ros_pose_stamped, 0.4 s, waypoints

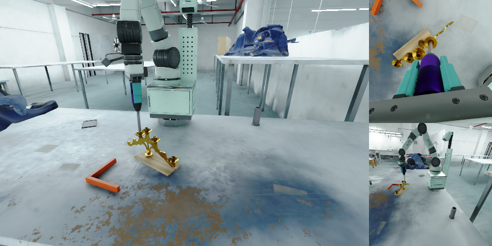R 408 -49 245, 0 0 -100, -82 -57 0, 36. Camera 1032 231 401, -92 -14 -36, -15 99 0
pose: {position: {x: 0.4077, y: -0.0495, z: 0.2450}, orientation: {x: -0.887, y: 0.461, z: -0.001, w: 0.000}}
gripper: {position: 0.0358}

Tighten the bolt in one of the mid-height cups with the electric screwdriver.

pose: {position: {x: 0.4069, y: -0.0500, z: 0.2450}, orientation: {x: -0.887, y: 0.462, z: 0.004, w: 0.002}}
gripper: {position: 0.0258}
